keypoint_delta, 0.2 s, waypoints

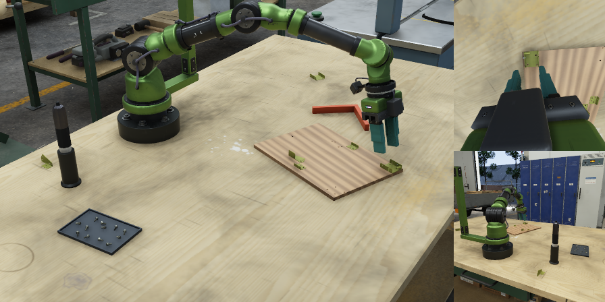R 367 682 1261, 16 97 -18, -77 1 -64, 40. Camera 1503, -1 48 88, 100 2 0

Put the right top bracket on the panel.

R500495546500501517508500496
